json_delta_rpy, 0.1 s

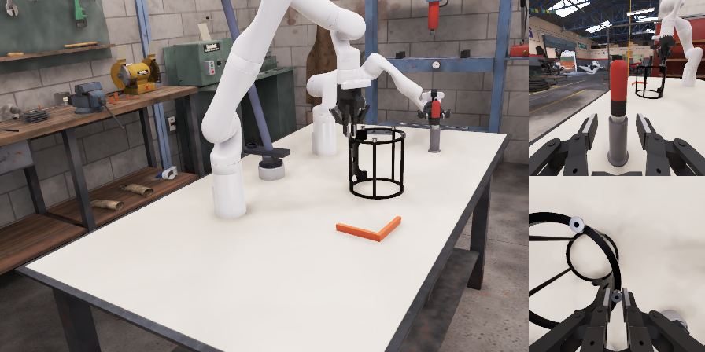R 332 -24 216, 1 0 -100, -71 -71 0, 15. L 450 561 128, 32 -95 0, -95 -32 0, 54. Camera 917 -1345 588, -54 77 -34, 83 55 -8

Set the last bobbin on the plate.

{"right": {"rotation": {"roll": 0.0, "pitch": -0.2, "yaw": 0.0}, "grip": 0.29}}
